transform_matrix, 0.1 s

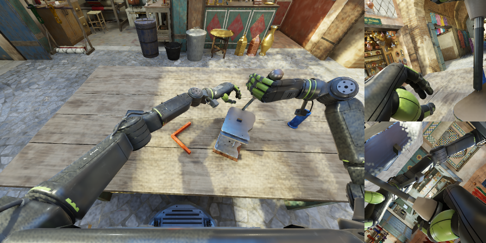R 502 -246 290, 81 58 -4, -58 80 -14, 0, tips 15 42 123, 21 49 124, 5 42 122, -12 47 122, -27 54 109. L 588 -262 145, 6 -75 -66, -51 55 -66, 13, tips 15 -33 125, 24 -60 126, 6 -61 125, -10 -41 66, -21 -39 59. Base. Head 0 50. Camera 99 -3 558, 64 0 -77, 0 -100 0
right matrix: 0.046 -0.582 0.812 0.502 -0.139 0.801 0.582 -0.246 -0.989 -0.139 -0.045 0.290; gripper: 0.000; thumb: 0.015 0.042 0.123; index: 0.021 0.049 0.124; middle: 0.005 0.042 0.122; ring: -0.012 0.047 0.122; little: -0.027 0.054 0.109
left matrix: -0.858 -0.510 0.057 0.588 -0.375 0.548 -0.748 -0.262 0.350 -0.663 -0.661 0.145; gripper: 0.013; thumb: 0.015 -0.033 0.125; index: 0.024 -0.060 0.126; middle: 0.006 -0.061 0.125; ring: -0.010 -0.041 0.066; little: -0.021 -0.039 0.059
base: 0.000 0.000 0.000
head: 0.001 0.872

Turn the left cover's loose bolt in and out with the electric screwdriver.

right matrix: 0.019 -0.586 0.810 0.507 -0.147 0.800 0.582 -0.245 -0.989 -0.130 -0.071 0.287; thumb: 0.019 0.066 0.112; index: 0.019 0.026 0.111; middle: 0.005 0.040 0.121
left matrix: -0.858 -0.510 0.057 0.589 -0.375 0.548 -0.748 -0.262 0.351 -0.663 -0.661 0.144; gripper: 0.012; index: 0.024 -0.061 0.126; middle: 0.007 -0.060 0.126; little: -0.021 -0.040 0.059
